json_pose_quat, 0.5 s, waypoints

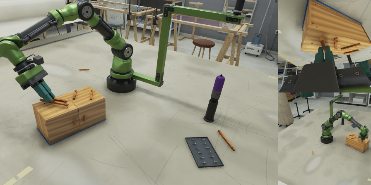R 464 -8 908, -18 54 -82, -94 -33 -1, 8. Camera 879 607 1348, -75 -42 -51, -52 85 6
{"arm": {"position": [0.464, -0.008, 0.908], "rotation": [0.175, -0.780, 0.551, 0.240], "gripper": 0.008}}

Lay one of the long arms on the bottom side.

{"arm": {"position": [0.462, -0.004, 0.903], "gripper": 0.005}}
